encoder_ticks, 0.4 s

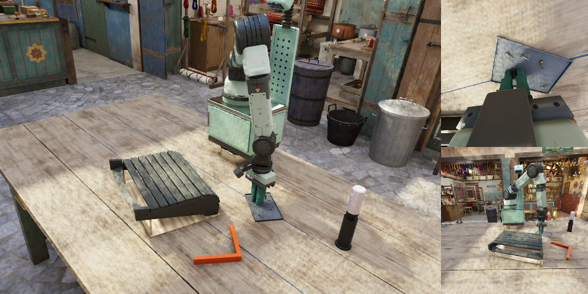R joints -42 56 13 122 -75 11 -49, 220 275 15, 0 0 -100, 12 99 0, 13. Camera 998 838 713, -63 -62 -47, -71 70 5
1567,2686,2201,3434,1197,2178,1492,13

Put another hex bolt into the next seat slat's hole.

1569,2684,2203,3435,1199,2180,1490,6
